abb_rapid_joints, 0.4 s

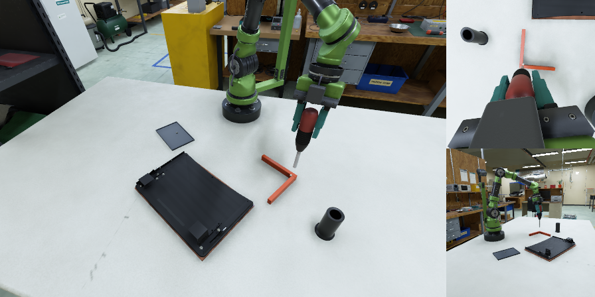R joints -10 10 -15 105 -29 68 43, 399 -65 203, 13 -21 -97, -87 -50 -1, 41. Camera 678 -441 542, -65 33 -69, 47 88 -2
MoveAbsJ [-10.4,9.7,-14.9,105.0,-29.3,67.8,42.7], vmax, fine, tool0;
g_MoveTo 40.5;

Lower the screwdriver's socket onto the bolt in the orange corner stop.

MoveAbsJ [-10.0,11.2,-15.0,106.9,-28.0,64.0,44.0], vmax, fine, tool0;
g_MoveTo 30.6;
